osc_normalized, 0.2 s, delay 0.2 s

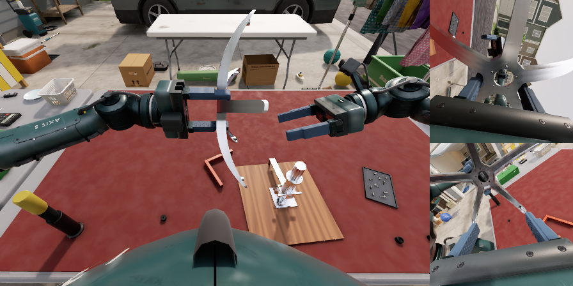R 416 -159 352, 1 94 -34, 93 -13 -33, 90. L 405 -16 398, -1 -100 0, 0 0 100, 64. Base. Head 0 47. Camera 109 0 625, 68 0 -73, 0 -100 0

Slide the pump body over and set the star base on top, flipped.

[0.002, 0.098, 0.051, 0.140, -0.028, -0.005, -0.63, 0.000, 0.000, 0.000, 0.000, 0.000, 0.000, 0.00, 0.000, 0.000, 0.000, 0.000, 0.000]
